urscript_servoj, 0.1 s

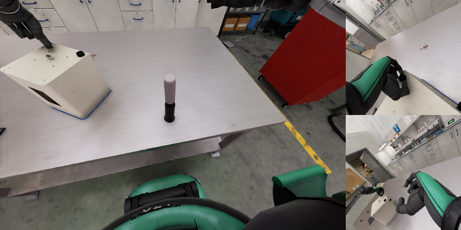R joints 99 78 -75 105 145 -32 25, 563 -184 360, 0 97 -26, 100 2 8, 20, tips 17 22 107, 17 71 108, 7 44 74, -10 40 66, -21 39 59. L joints 102 45 -79 73 55 -80 58, 698 322 190, 0 0 -100, -86 -50 0, 10, tips 17 -28 107, 18 -61 108, 7 -44 68, -10 -42 61, -21 -40 55. Torso joints 171. Base. Camera 169 -18 439, 51 -15 -85, -21 -98 5
servoj([1.7283, 1.3604, -1.3117, 1.8376, 2.5252, -0.5600, 0.4411]) # right
rq_move(202) # right
set_thumb([0.017, 0.022, 0.107]) # right
set_index([0.017, 0.071, 0.108]) # right
set_middle([0.007, 0.044, 0.074]) # right
set_ring([-0.010, 0.040, 0.066]) # right
set_little([-0.021, 0.039, 0.059]) # right
servoj([1.7859, 0.7787, -1.3708, 1.2656, 0.9672, -1.4007, 1.0037]) # left
rq_move(230) # left
set_thumb([0.017, -0.028, 0.107]) # left
set_index([0.018, -0.061, 0.108]) # left
set_middle([0.007, -0.044, 0.068]) # left
set_ring([-0.010, -0.042, 0.061]) # left
set_little([-0.021, -0.040, 0.055]) # left
set_torso([0.171])
set_base([0.000, 0.000, 0.0000])

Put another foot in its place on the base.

servoj([1.7819, 0.7787, -1.3712, 1.2656, 0.9651, -1.3973, 1.0052]) # left
rq_move(234) # left
set_thumb([0.017, -0.029, 0.105]) # left
set_index([0.018, -0.058, 0.106]) # left
set_middle([0.007, -0.044, 0.069]) # left
set_base([0.000, 0.000, 0.0001])
